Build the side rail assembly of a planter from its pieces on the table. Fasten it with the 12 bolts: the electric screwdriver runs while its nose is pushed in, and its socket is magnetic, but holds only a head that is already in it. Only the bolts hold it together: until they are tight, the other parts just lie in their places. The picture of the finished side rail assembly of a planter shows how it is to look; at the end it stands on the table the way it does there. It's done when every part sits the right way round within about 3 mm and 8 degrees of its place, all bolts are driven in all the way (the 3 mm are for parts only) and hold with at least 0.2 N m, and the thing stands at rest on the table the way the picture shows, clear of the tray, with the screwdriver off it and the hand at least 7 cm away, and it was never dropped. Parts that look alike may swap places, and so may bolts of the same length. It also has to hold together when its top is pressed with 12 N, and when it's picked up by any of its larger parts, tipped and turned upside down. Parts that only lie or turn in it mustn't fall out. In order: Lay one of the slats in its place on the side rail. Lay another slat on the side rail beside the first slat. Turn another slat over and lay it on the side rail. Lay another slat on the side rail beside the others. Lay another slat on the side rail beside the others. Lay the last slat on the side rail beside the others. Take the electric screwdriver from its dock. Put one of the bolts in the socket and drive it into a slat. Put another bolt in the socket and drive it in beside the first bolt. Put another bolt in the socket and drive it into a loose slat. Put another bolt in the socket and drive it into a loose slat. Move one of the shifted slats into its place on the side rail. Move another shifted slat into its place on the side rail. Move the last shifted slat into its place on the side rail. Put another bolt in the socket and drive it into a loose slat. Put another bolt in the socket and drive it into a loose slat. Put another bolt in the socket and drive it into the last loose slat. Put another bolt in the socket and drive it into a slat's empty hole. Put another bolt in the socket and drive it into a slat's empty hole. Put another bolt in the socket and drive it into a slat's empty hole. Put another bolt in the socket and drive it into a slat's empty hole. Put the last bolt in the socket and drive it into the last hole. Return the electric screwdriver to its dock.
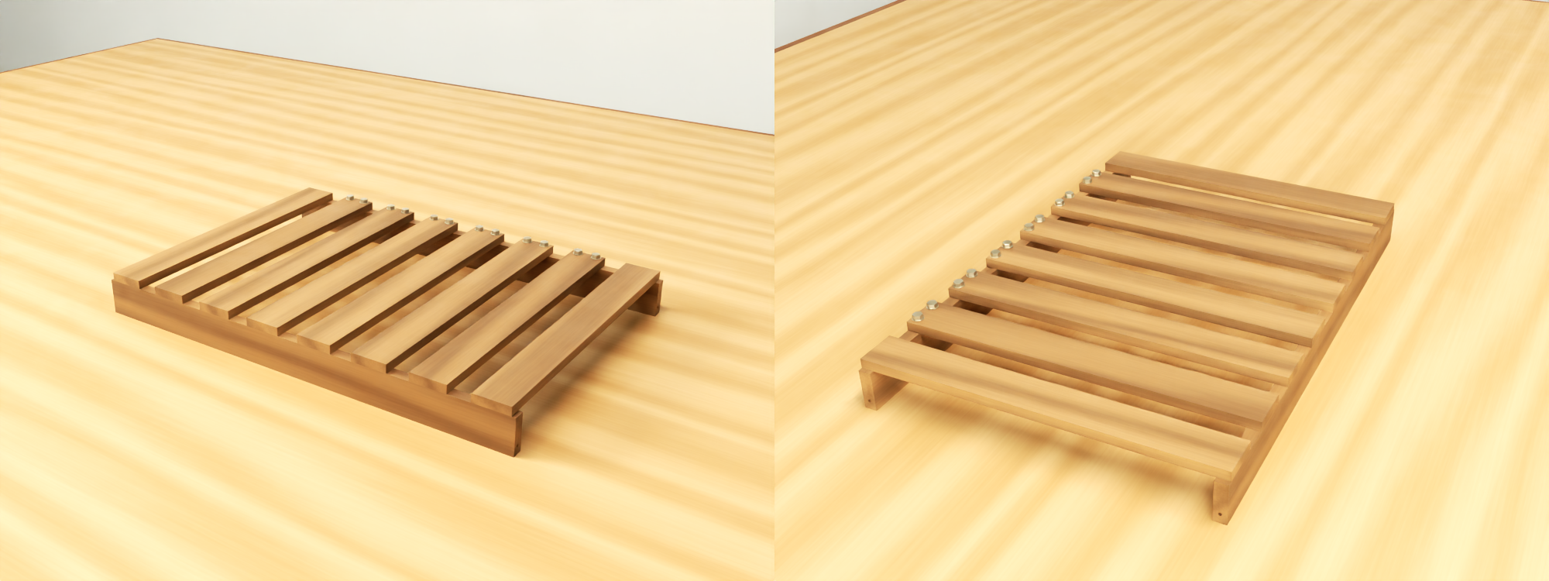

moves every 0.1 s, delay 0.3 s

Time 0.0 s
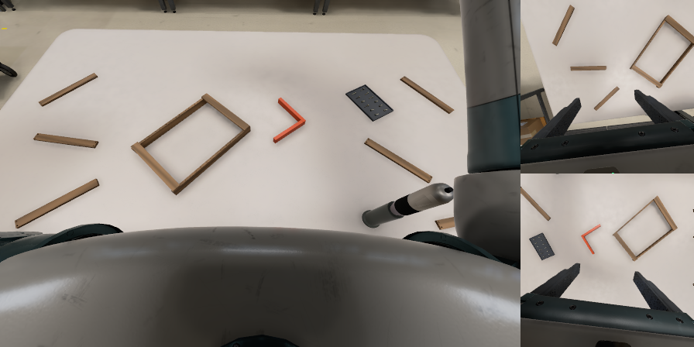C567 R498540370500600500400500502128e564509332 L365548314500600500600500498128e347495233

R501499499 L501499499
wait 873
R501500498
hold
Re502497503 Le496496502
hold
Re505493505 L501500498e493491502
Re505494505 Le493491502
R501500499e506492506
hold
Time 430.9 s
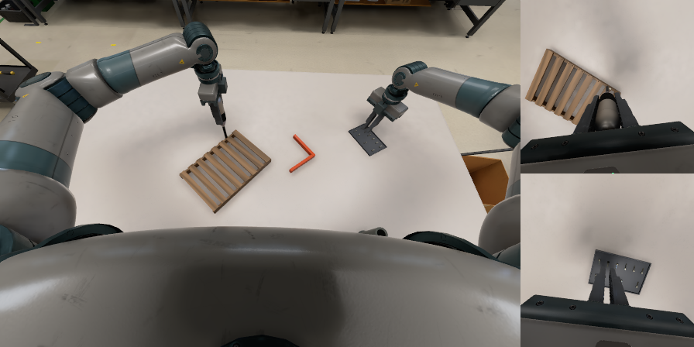C565 R620669386500600499555499416010e643570309 L468638373499600501506499600036e393576331

hold
hold
hold
L499504499
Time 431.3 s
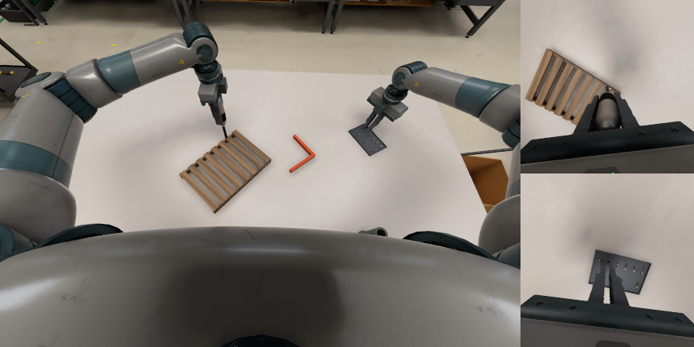C565 R620669386500600499555499416010e643570309 L468638373499600501506499600036e393576331

hold
hold
hold
hold
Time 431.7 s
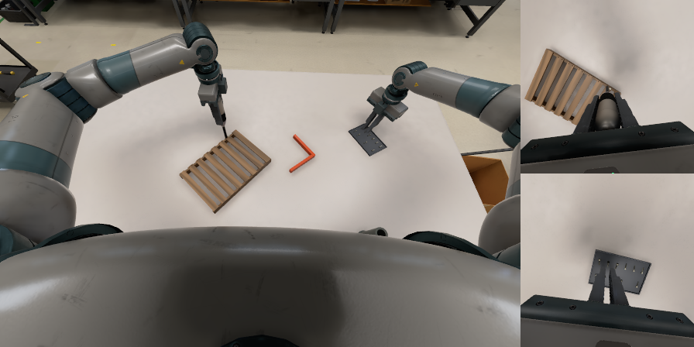C565 R620669386500600499555499416010e643570309 L468638373499600501506499600036e393576331

hold
hold
hold
hold
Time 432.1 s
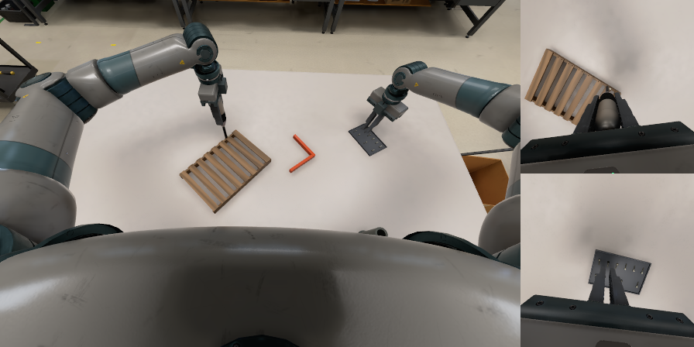C565 R620669386500600499555499416010e643570309 L468638373499600501506499600036e393576331

L499504498
hold
hold
hold
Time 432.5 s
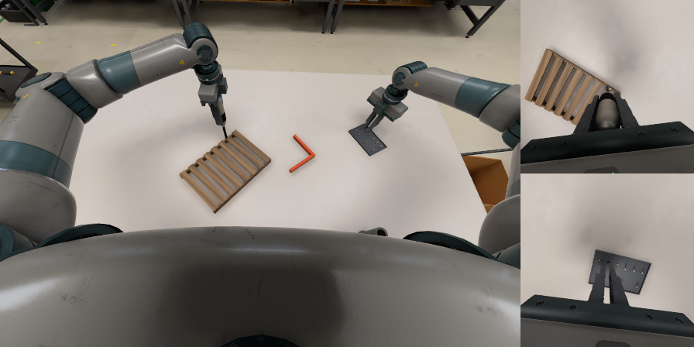C565 R620669386500600499555499416010e643570309 L468638373499600501506499600036e393576331

L499503499
hold
hold
L499504499
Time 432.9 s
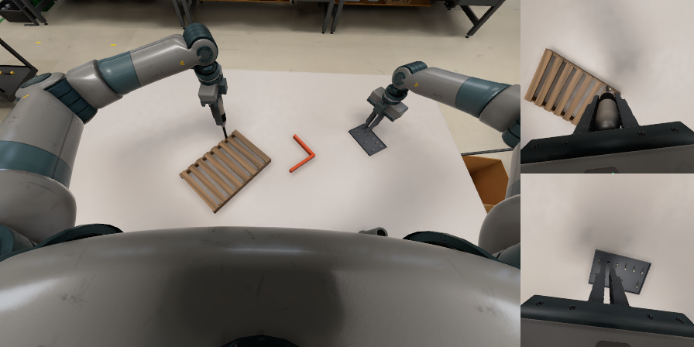C565 R620669386500600499555499416010e643570309 L468639373499600501506499600036e393577331

hold
hold
hold
hold
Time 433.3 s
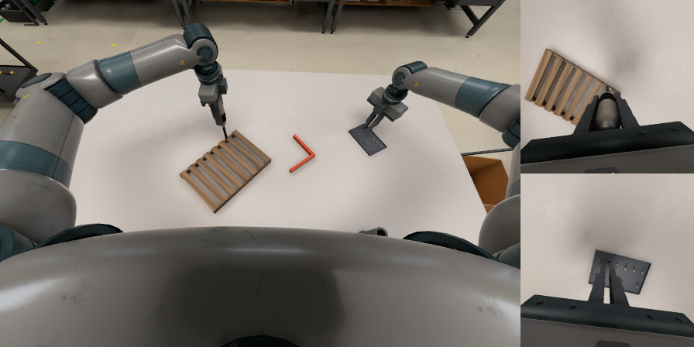C565 R620669386500600499555499416010e643570309 L468639373499600501506499600036e393577331

L499503498500500500500
hold
hold
hold
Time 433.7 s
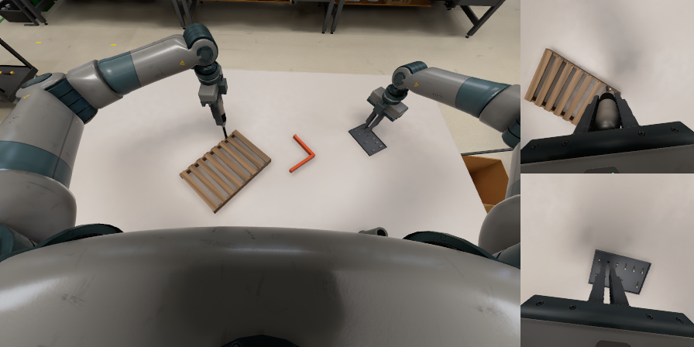C565 R620669386500600499555499416010e643570309 L468639373499600501506499600036e393577331

hold
R500502500
R501504500 L499504499
R501506501
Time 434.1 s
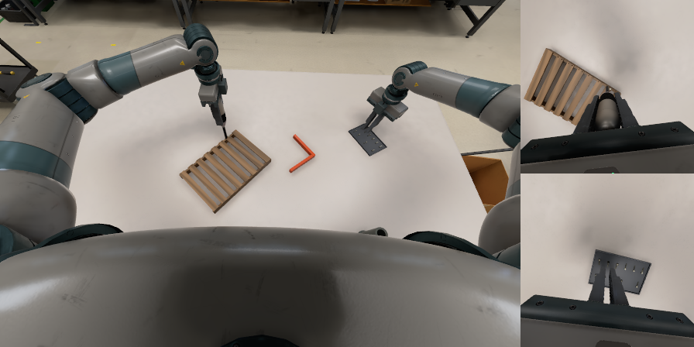C565 R620669386500600499555499416010e643570309 L468639373499600501506499600036e393577331

R502506501
R501506501
R501506500
R500506499
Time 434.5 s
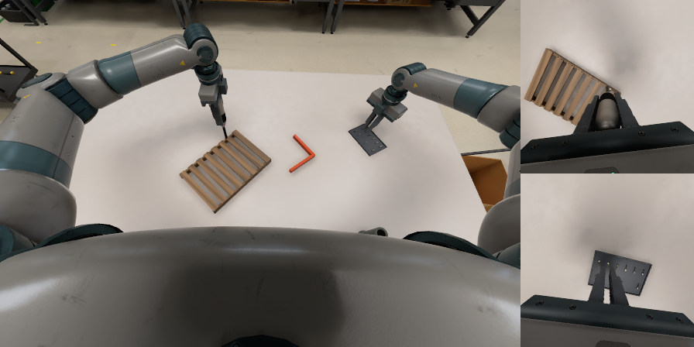C565 R621671386500600499555499416010e643571309 L468639373499600501506499600036e394577331

R500506499
R500506499
R500505500
R499504500
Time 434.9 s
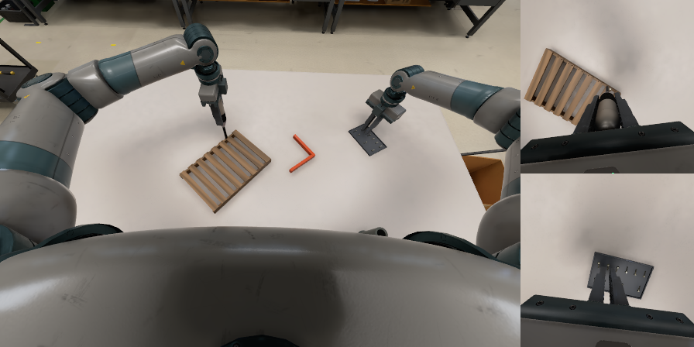C565 R621673386500600499555499416010e642572310 L468639373499600501506500600036e394577331

hold
R499501499501500500490
hold
hold
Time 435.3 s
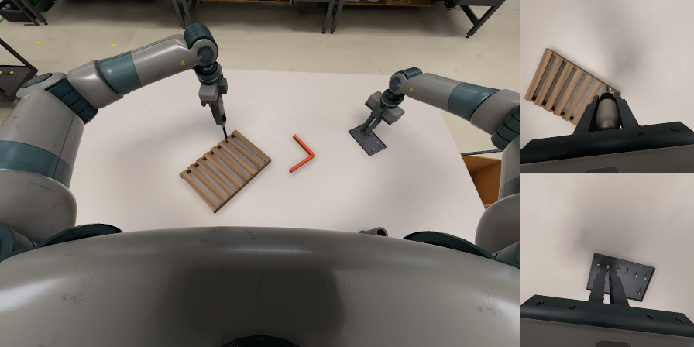C565 R621675386500600499555499416010e641573310 L468639373499600501506500600036e394577331

hold
hold
hold
hold
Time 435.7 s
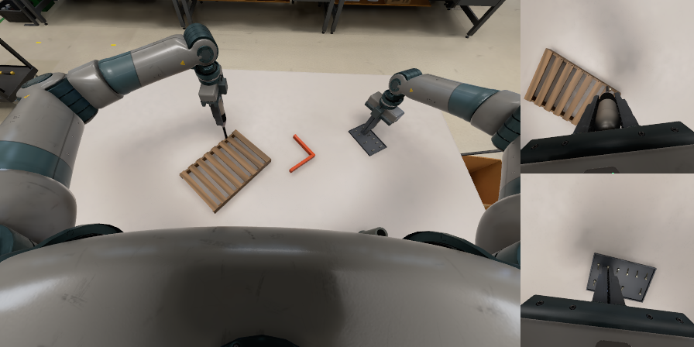C565 R621675386500600500555500416002e642573310 L468639373499600501506500600036e394577331

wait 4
Re497518496
hold
hold
R499499499500500500500 L499503498
hold
hold
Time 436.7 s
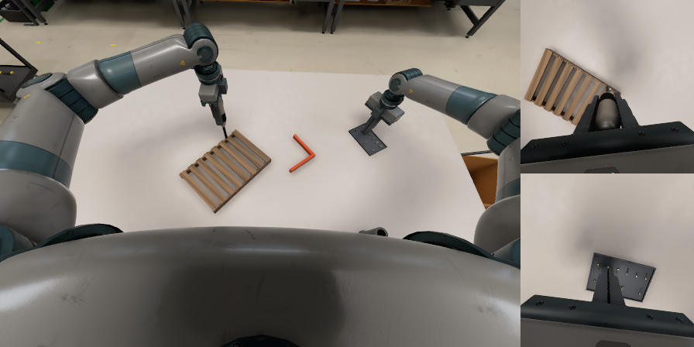C565 R621675386500600500555500416002e642577308 L468639373499600501506499600036e394577331

hold
R499499499500500500507
hold
R499497499
R499495499
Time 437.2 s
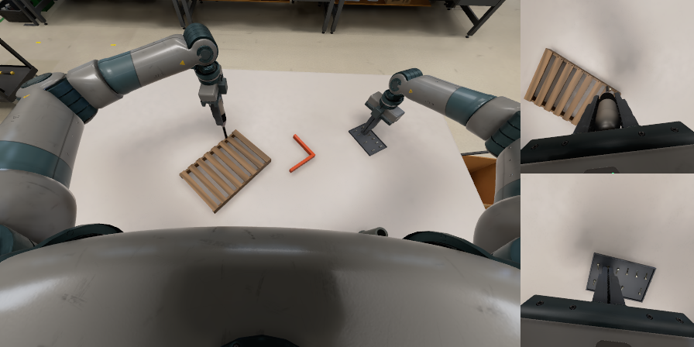C565 R621675386500600500555500416002e642577308 L468639373499600501506499600036e393577331

R499492499
R498484499
R495474499500499501500
R481470499500492504500
